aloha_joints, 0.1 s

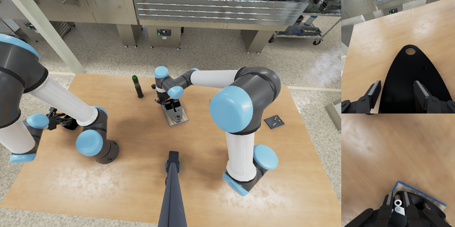R joints 42 31 96 128 90 -10, 437 104 50, 0 2 -100, 79 -61 -1, 21. L joints -106 7 142 123 51 43, 264 751 38, 70 -15 -70, -33 -94 -12, 68. Camera -95 5 846, 48 4 -88, 8 -100 0
[-1.843, 0.125, 2.475, 2.149, 0.883, 0.750, 0.80, 0.736, 0.541, 1.683, 2.229, 1.564, -0.176, 0.25]

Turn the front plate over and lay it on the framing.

[-1.841, 0.102, 2.471, 2.126, 0.880, 0.752, 0.78, 0.736, 0.541, 1.683, 2.229, 1.563, -0.176, 0.25]
